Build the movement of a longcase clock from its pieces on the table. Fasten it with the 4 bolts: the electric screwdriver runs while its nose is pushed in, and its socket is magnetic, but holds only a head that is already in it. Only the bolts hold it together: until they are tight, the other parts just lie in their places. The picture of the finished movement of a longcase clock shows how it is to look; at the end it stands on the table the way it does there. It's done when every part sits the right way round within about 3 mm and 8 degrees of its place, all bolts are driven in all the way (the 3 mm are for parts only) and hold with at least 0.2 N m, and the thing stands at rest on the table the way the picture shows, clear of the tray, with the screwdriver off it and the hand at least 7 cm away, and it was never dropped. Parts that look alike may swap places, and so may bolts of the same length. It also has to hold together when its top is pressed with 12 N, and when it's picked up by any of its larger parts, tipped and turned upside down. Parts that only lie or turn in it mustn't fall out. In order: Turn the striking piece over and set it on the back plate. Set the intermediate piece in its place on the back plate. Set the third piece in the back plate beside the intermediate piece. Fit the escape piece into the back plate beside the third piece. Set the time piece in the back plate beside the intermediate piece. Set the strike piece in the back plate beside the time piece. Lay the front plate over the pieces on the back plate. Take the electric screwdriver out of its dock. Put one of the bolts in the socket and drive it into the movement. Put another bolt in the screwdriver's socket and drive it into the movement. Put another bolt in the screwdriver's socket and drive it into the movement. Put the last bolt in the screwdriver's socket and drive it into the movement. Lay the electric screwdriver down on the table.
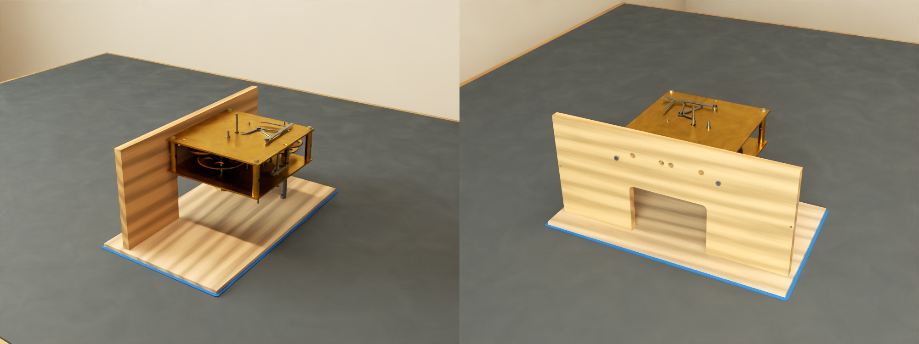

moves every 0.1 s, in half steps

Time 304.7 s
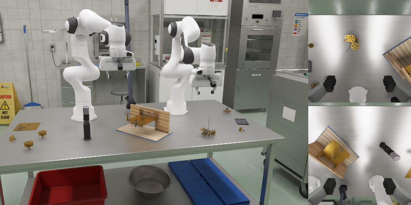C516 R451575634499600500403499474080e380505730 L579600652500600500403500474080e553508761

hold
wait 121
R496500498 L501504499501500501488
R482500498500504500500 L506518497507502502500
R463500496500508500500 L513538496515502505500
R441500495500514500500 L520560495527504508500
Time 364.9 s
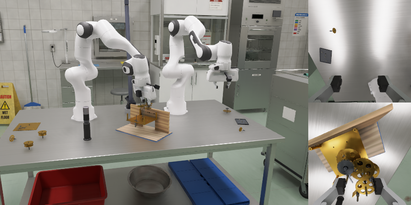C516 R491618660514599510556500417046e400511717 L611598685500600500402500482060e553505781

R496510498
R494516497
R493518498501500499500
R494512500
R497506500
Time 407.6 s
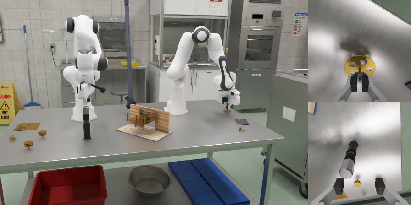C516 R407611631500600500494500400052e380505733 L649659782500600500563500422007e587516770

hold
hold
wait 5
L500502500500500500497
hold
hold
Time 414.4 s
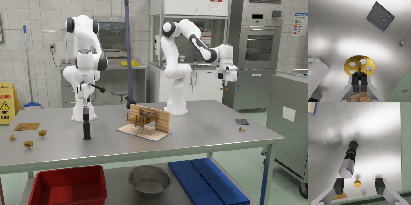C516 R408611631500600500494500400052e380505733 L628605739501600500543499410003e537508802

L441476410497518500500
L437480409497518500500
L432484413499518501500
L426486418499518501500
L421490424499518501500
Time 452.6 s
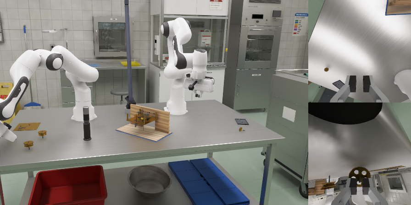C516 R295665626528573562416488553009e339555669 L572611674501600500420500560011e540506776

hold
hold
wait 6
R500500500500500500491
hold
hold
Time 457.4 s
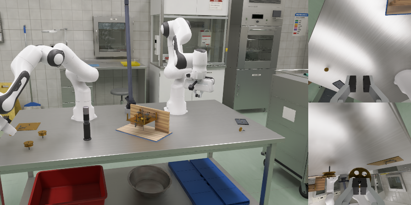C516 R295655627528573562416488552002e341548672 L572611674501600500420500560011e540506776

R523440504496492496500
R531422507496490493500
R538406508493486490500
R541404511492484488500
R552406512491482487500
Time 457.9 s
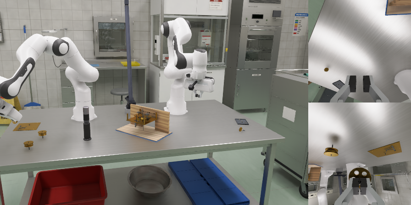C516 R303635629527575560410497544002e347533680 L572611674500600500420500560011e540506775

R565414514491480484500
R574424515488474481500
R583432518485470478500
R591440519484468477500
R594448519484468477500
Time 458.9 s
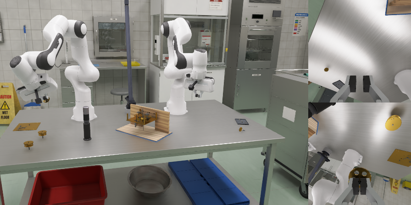C516 R349607639525581553409538485002e367509711 L572611674500600500420500560011e540506775

R604484523481462477500
R605488522481460477500
R605490522482462478500
R604494523482462478500
R604494523482460478500
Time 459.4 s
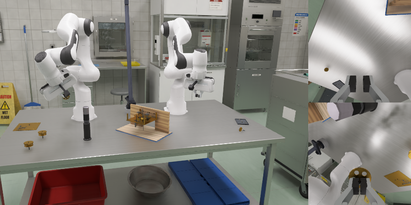C516 R376605645523584548430549448002e374506725 L572611674500600500420500560011e540506775

R605498522482458478500
R605498522481460480500
R607500523481460480500
R608500522481460480500
R607504521481458480500
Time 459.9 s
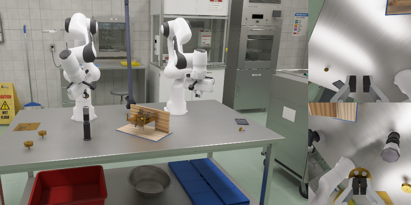C516 R403605650522588543465548420002e378505735 L572611674501600500420500560011e540506775

R607506521482458481500
R607510521482458481500
R607512521482458481500e515502502
R605512522484458482500
R604512521484458482500
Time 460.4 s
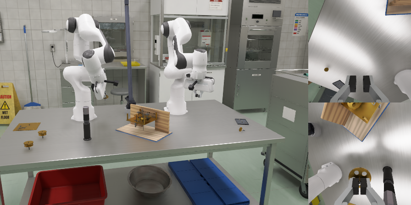C516 R431607656520590537507537407002e381505736 L572611674501600500420500560011e540506776

R604516523484458482500
R604520523484458482500
R604524523482458484500
R604528521484458485500
R601538520484460485500
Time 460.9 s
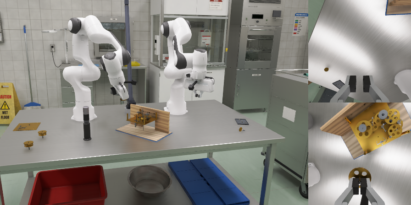C516 R458612662519593532547520414002e385506729 L572611674501600500420500560011e540506776

R596548520485462487500
R581556517486468488500
R567556514490474490500
R546546509493482493500
R528532504496488496500
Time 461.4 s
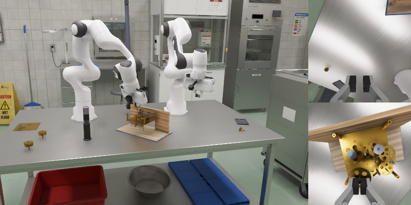C516 R477625666519594528570507429002e393510716 L572611674501600500420500560011e540506776

R514516498
R504506499499500499500
hold
R500500500
hold
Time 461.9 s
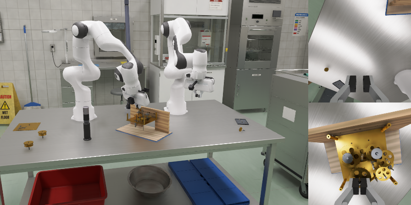C516 R479627666520594527571505430002e394510714 L572611674501600500420500560011e540506776

hold
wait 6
R500504500
R503518500
R503532500501500499500
R503538503
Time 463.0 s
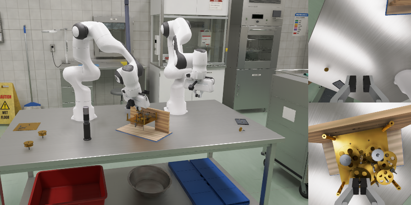C516 R479632666520594528572505430002e395512711 L572611674501600500420500560011e540506776

R501536501500500497500
R503530506
R503522503
R503512503
hold
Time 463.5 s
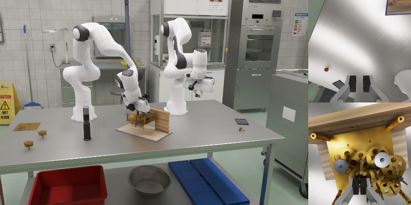C516 R480638667521594528572505430002e397514707 L572611674501600500420500560011e540506776

hold
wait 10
R499502499
R499504499
R497504500
hold
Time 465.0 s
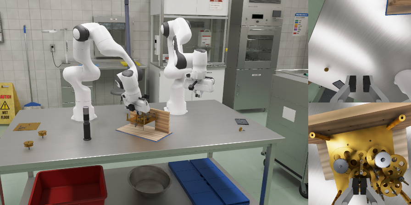C516 R479638667521594528572505430002e397514706 L572611674501600500420500560011e540506776

R500500500
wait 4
R500502503
hold
hold
R499500499
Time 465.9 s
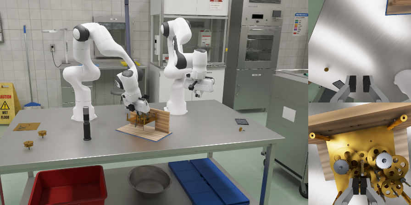C516 R479638667521594528572504430002e397514706 L572611674501600500420500560011e540506776

hold
hold
R501500499
hold
R501502499
hold
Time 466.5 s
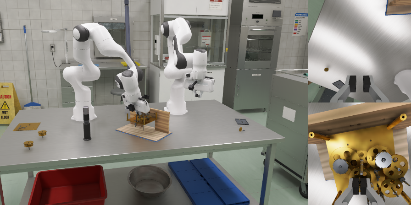C516 R479638667521594528572505430002e397514706 L572611674501600500420500560011e540506776

hold
hold
R501500501
hold
R500500503
hold
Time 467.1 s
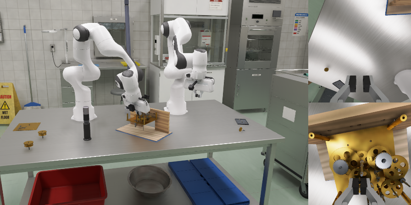C516 R479638667521594528572504430002e398514706 L572611674501600500420500560011e540506776

hold
R499502499
hold
hold
hold
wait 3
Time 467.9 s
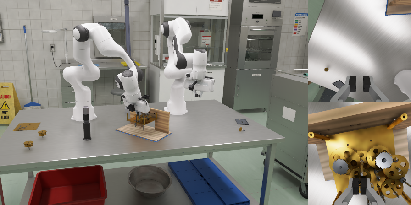C516 R479639667521594528572504430002e397514706 L572611674501600500420500560011e540506776

Re492502491
hold
hold
hold
hold
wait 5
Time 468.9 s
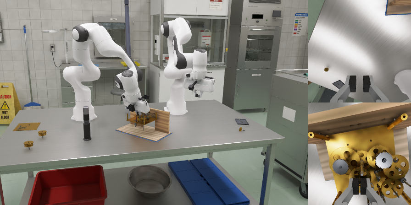C516 R479639667521594528572504430002e397514705 L572611674501600500420500560011e540506776

hold
hold
hold
hold
R500500500500498503500
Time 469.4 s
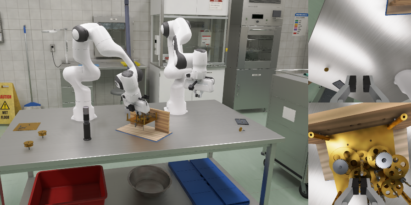C516 R479639667521594528572504430002e397514705 L572611674501600500420500560011e540506776

R501500501497494506500
R501500501496492507500
R501500501496492507500
R501500501497494506500
R501500501
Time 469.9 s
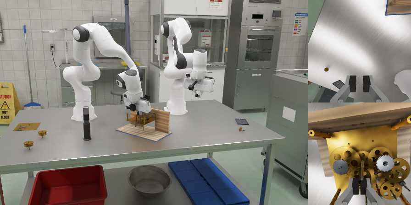C516 R480639667515596526575506435002e398515705 L572611674501600500420500560011e540506776

hold
hold
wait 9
R501500501
hold
hold
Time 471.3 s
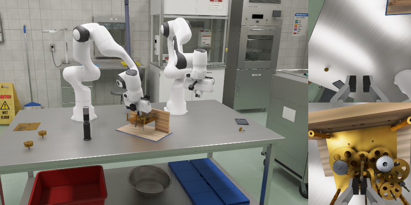C516 R480639667515596525575506435002e398515705 L572611674501600500420500560011e540506776

hold
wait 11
R500500503
hold
hold
R499500501
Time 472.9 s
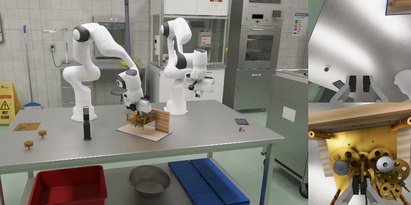C516 R480639668515596525575506434002e398514705 L572611674501600500420500560011e540506776

hold
hold
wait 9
R497500500
hold
hold
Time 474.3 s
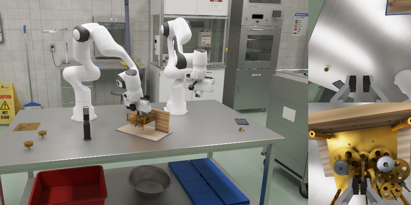C516 R480639668515596525575506435002e398514705 L572611674501600500420500560011e540506776

R499500499
hold
hold
hold
hold
hold
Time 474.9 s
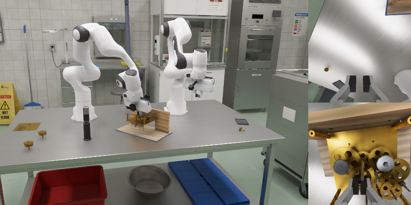C516 R480639667515596526575506435002e398514705 L572611674501600500420500560011e540506776

hold
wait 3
R499500501500500503514
R499500501501500501506
R500500500500500500500
hold
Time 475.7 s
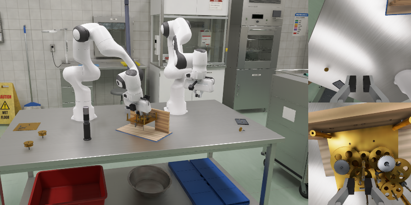C516 R479639667514596526575506435010e398514705 L572611674501600500420500560011e540506776

hold
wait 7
R500498500
R499492499
R497482494
R496470493
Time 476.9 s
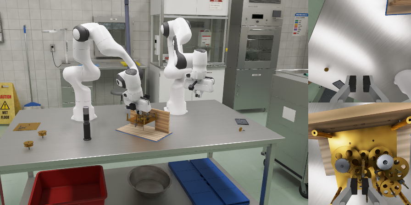C516 R479637667514596526575506435007e397514706 L572611674501600500420500560011e540506776

R495466491
R495468491
R496478493501500499500
R500488497
hold
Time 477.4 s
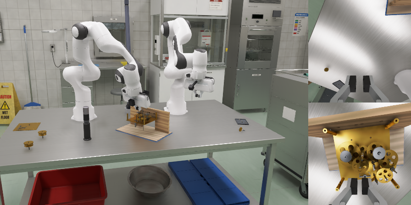C516 R478630665515595526575506434007e395512710 L572611674501600500420500560011e540506776

R500500500
hold
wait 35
L500500500500498500527
R490496495499502501500 L508504500500490500500
R476494489497506503500 L523510504500480500500
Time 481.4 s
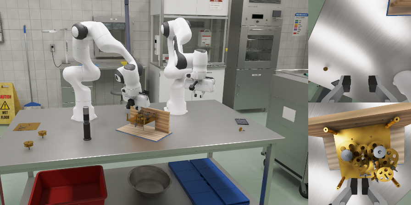C516 R478630665515596526575506434007e395512711 L572611674501600500419500558029e541506775

R454488477497512506500 L541518506500464500500
R433484467497518508500 L555524506500448500500
R418478456495522510500 L565528508500440500500
R410478456494524511500 L568530508500438500500
R404476453493524512500 L568528508499438499500
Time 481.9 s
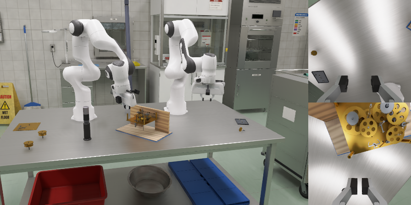C516 R460626656512597520563508423007e389508719 L586617676500600501401500517038e547506770

R405476454493524512500 L566528506499438499500
R405474454491524511500 L566528506500438497500
R405474454493524510500 L566530506500438500500
R405472454493524510500 L566528506500438500500
R407474453493526510500 L568528508500438500500
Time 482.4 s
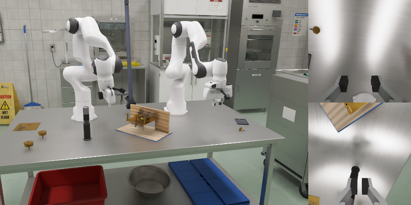C516 R433618643506599510541507409007e384506728 L605625678500600501411500455038e558507764

R408472454490524510500 L568528508499438499500
R408472454490524510500 L568530508499438499500
R412472456491524508500 L566530506499438499500
R421478459493522507500 L566530506500438500500
R442482470494516505500 L568528505500438500500
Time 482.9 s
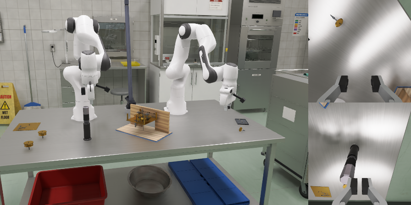C516 R411612632501600502521501402007e380505733 L623633680500600500449500414038e569511759

R460488480496510504500 L569530507500438500500
R479494489 L568530508499438499500e547522486
R490498495499502501500 L566530509499438499500
R500500500 L565528508499440499500
L563528506500444500500
